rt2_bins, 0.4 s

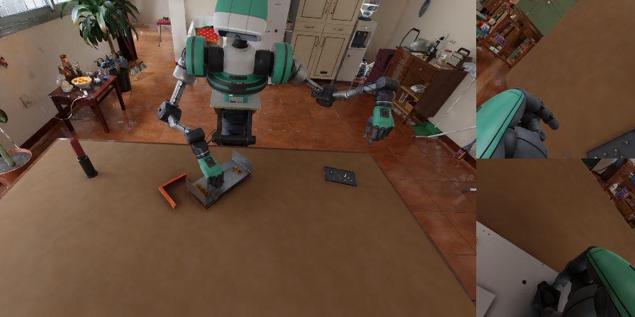R 544 -78 805, 2 3 -100, 74 67 4, 9, tips 15 30 124, 15 65 125, 7 44 67, -10 42 59, -21 40 54. L 442 545 1002, 0 0 -100, -99 17 0, 23, tips 15 -20 125, 15 -73 125, 7 -44 75, -9 -40 66, -21 -39 60. Base. Camera 1155 -37 1515, -74 5 -68, 1 100 7

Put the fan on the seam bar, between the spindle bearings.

0 128 128 128 128 128 128 215 127 121 129 128 134 129 128 128 129 128 128 129 128 128 129 128 128 128 128 128 128 193 128 128 128 128 128 128 128 128 128 128 128 128 128 128 128 128 128 128
